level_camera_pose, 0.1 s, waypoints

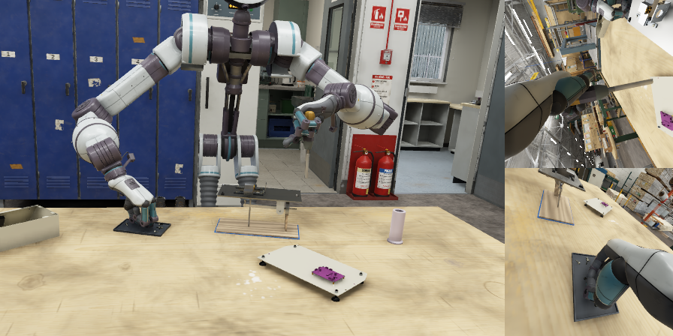R -305 530 1306, 7 99 10, 82 0 -57, 0, tips 24 49 133, 28 65 135, 9 55 83. L 184 199 1207, 10 40 -91, 99 8 14, 0, tips 83 -119 98, 31 -51 99, 8 -47 82. Base. Camera 532, 2 24 97, 100 -6 0
R424633576507599510582500443000t500500500i500500500m500500500 L546550552510540409599508514000t500500500i500500500m500500500 B500500500

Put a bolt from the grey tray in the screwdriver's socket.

R424633576507599510581500442000t501504498i501497499 L538548551514540410598509519000t500501501i500500493m500497495 B501500500
